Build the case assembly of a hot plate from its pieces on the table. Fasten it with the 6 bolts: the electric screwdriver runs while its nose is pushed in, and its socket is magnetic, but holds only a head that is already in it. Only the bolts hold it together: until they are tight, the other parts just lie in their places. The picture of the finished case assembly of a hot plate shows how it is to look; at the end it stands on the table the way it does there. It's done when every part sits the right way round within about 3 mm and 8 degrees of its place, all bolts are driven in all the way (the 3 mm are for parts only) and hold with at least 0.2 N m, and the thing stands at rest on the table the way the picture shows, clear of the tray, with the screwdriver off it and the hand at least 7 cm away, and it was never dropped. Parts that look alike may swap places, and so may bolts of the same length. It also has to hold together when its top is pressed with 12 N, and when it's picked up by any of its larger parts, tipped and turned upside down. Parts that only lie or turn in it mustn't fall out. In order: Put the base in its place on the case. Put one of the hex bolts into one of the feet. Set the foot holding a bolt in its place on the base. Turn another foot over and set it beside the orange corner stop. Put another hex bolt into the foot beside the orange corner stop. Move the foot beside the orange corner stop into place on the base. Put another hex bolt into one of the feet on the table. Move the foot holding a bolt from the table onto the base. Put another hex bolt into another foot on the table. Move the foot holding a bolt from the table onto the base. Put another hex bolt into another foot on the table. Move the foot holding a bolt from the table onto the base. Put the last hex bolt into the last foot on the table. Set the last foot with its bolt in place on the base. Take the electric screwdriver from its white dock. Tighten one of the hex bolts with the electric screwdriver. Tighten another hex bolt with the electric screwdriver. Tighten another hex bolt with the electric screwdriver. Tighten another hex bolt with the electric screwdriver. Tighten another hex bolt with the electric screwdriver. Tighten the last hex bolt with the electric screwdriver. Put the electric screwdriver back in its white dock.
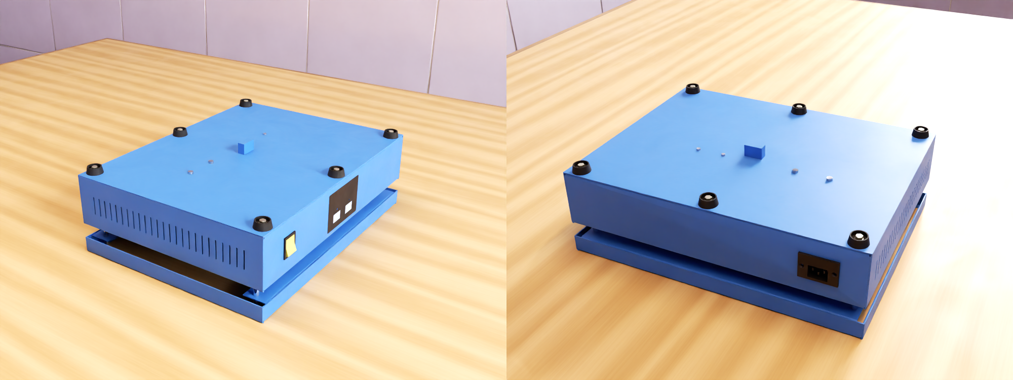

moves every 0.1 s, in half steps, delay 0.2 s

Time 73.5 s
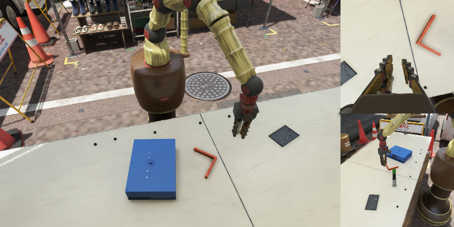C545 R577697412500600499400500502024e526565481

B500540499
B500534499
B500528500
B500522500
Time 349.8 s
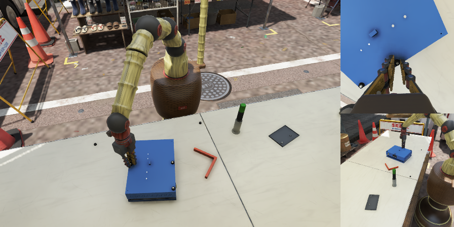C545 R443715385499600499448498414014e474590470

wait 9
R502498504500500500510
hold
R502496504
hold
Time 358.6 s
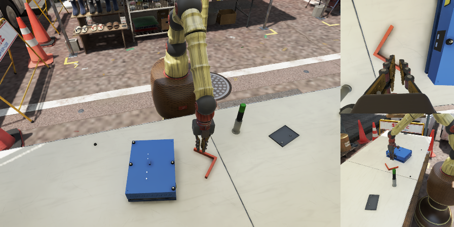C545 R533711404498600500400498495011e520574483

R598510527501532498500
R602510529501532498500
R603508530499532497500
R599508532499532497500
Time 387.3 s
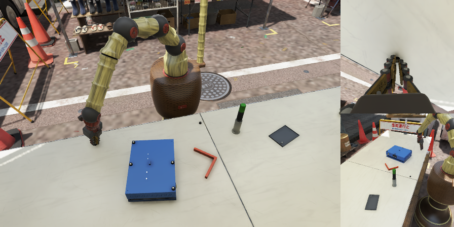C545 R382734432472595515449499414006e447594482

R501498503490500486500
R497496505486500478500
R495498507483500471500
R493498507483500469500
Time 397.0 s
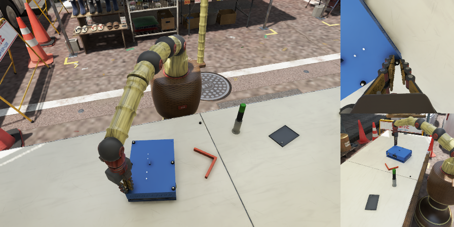C545 R444713352499600499449499414014e473619452

R502504504
R503502502
R505500503
hold
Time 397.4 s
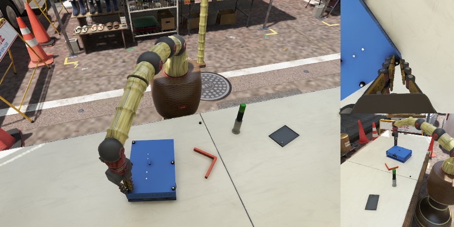C545 R444714352499600499449499414014e473620452

R503496507
R500496507
R497496505
hold
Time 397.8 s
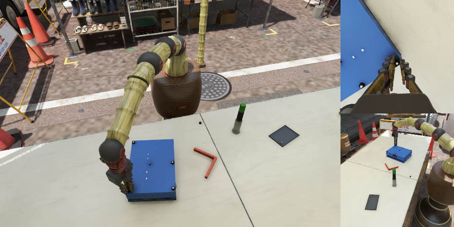C545 R444714352499600499449499414014e474620452

R499496502
R502496501
R503496502501500503500
R505498503
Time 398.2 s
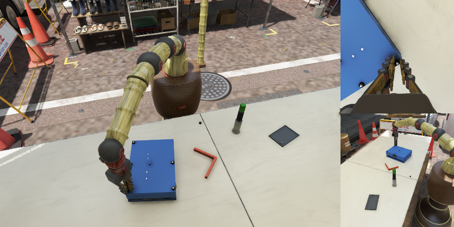C545 R444714352499600499449499414014e473620452

R504498505500500500500
R501500506
hold
hold
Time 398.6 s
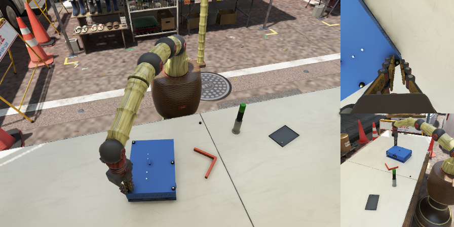C545 R444714352499600499449499414014e473621451

hold
hold
hold
hold
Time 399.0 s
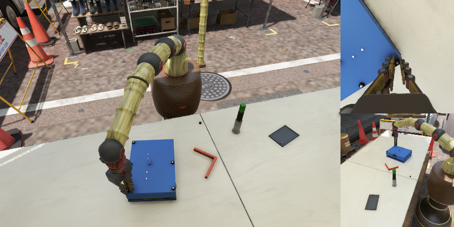C545 R444714352499600499449499414014e473621451

hold
hold
hold
hold
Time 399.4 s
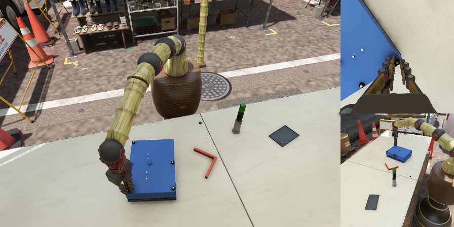C545 R444714352499600499449499414014e473621451

hold
R501496506
hold
hold
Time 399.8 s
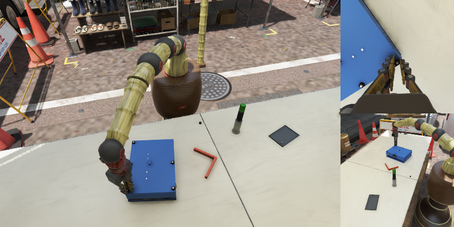C545 R444714352499600499449499414014e473621451

R503498507
hold
hold
R502498504
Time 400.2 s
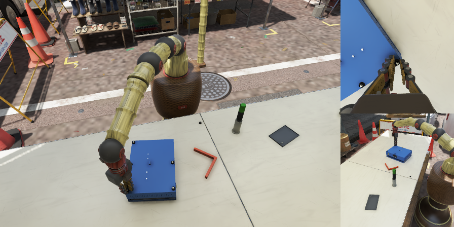C545 R444714352499600499449499414014e473620451

hold
hold
hold
hold
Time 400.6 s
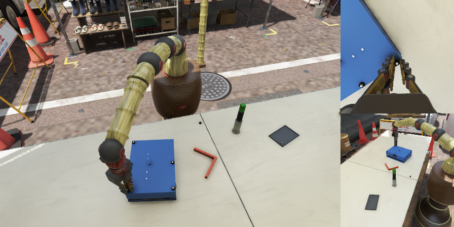C545 R444714352499600499449499414014e473621451

hold
hold
R502498504500500500511
hold
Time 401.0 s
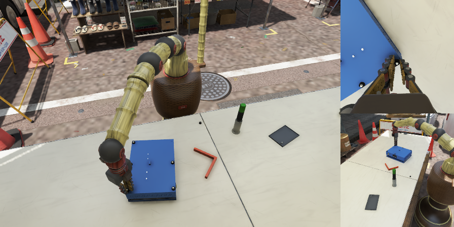C545 R444714352499600499449499414014e473621451

R502496504
hold
hold
hold
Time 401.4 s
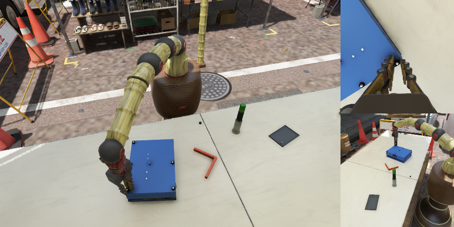C545 R444715352499600500449499414021e473621451

hold
hold
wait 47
R502488504
R504478505499500502486
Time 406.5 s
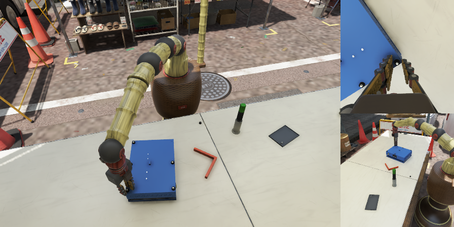C545 R444715352499600499449499414025e473621451

R518466512499498502500
R540460523500494500500
R571460532498488499500
R593470538500484500500
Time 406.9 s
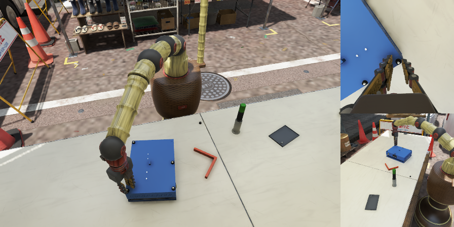C545 R446711353498600499450499414025e474617452

R607480542500482500500
R607484545502482501500
R606488544501482498500
R606496544501482498500
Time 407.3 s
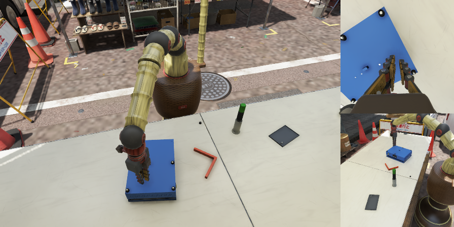C545 R464706360498600498459498409011e483601458

R606500544501484498500
R607502545501484498500
R609502543500484500500
R610504544500484500500
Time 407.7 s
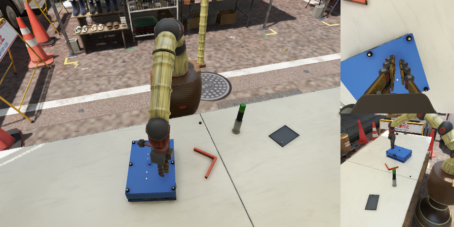C545 R489706369499600498472498404011e496589464

R610506542501482498500
R607508542501482498500
R604510543501482498500
R604510543500484500500
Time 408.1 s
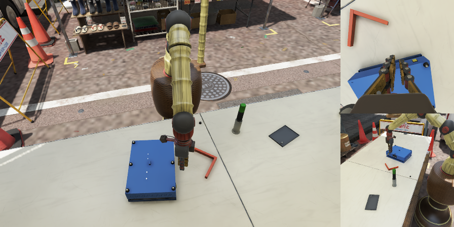C545 R508708376499600498482498402011e505585468

R604506543500484500500
R605508545501482498500
R604510547501482498500
R605512545501482498500
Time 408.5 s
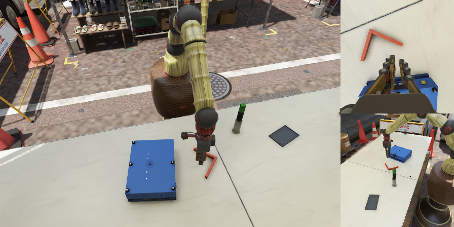C545 R532711385499600498496498400011e518582472

R605512545501482498500
R605512545501482498500
R603510544501482498500
R601508543501482498500e557508505
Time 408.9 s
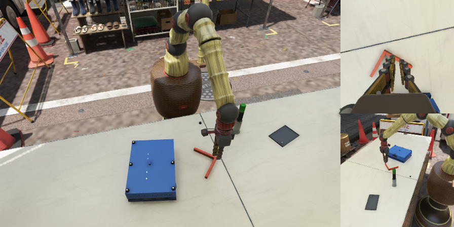C545 R554714393499600498508499400011e529581476

R600508545499484497500
R601508543498484499500
R602512546500482500500
R603508544501482498500
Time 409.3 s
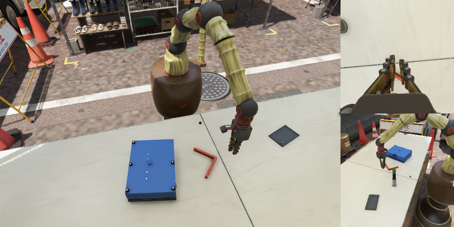C545 R573716400499600498518498402011e537581478

R601506543501482498500
R599506544499482497500
R599506544499482497500
R600506545499482497500
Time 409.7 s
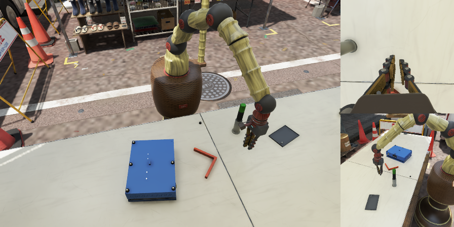C545 R594718409499600499531499405011e548584481

R603510544501482498500
R603514544501482498500
R603516544501482498500
R605514545498482499500
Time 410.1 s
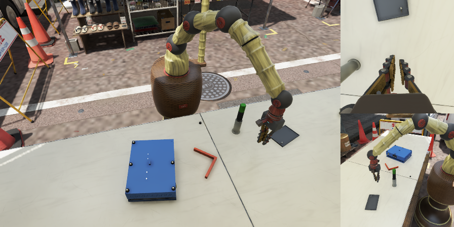C545 R616721417499600498542499409011e559588485

R602512546498482499500
R599512544499484497500
R588508539501486498500
R577504533501486498500
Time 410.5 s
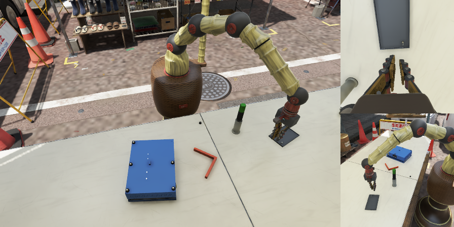C545 R640725427499600498554499416011e574598489

R555500526499490497500
R535498517499494497500
R515498510
hold
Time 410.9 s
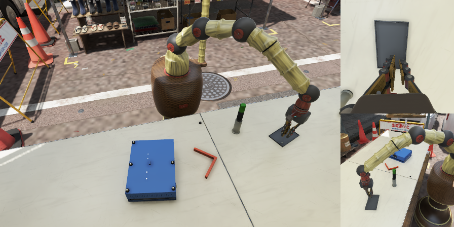C545 R652726432500600498560499420011e581604492

hold
hold
hold
hold
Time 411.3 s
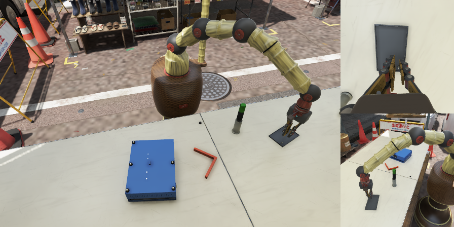C545 R653726433500600498561499420011e581604492

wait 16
R497496501500498500500
R492498497502498501500
R484500491505500503500
R473506486512500508500
R467508484515500510500
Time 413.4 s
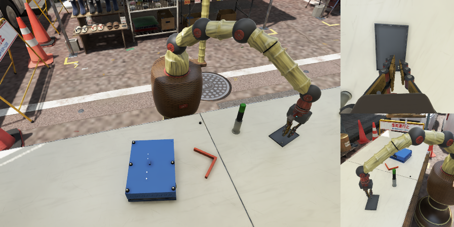C545 R652727432499600500561501421011e581606491

R467514487513500509500
R474516492510500507500
R484520499
R494522501
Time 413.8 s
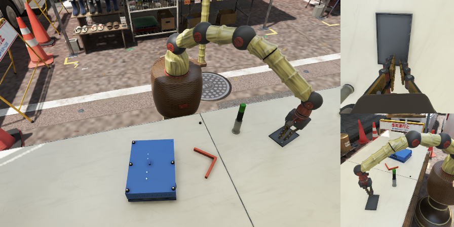C545 R647730429493599508561511421011e581611486

R498520503
R498514503
R498506503
hold
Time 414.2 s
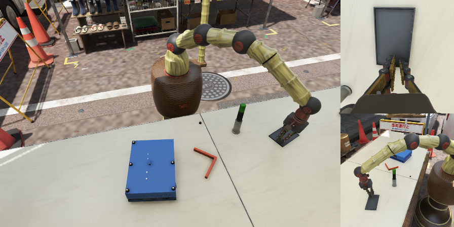C545 R646734429492599510561512421011e581615485

hold
hold
hold
hold
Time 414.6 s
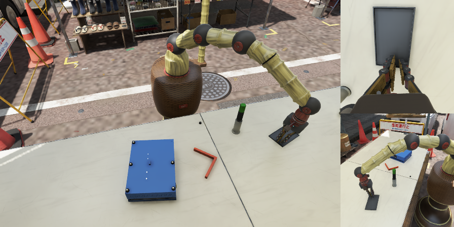C545 R646735429493599509561512421010e581616485

hold
R499500504
R503502507
R506502509
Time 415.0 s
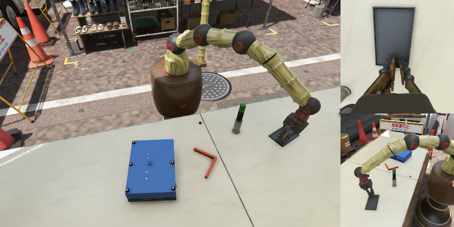C545 R646735429493599509561512421010e581616485

R506500512
R506498512
R506498512
R506498509
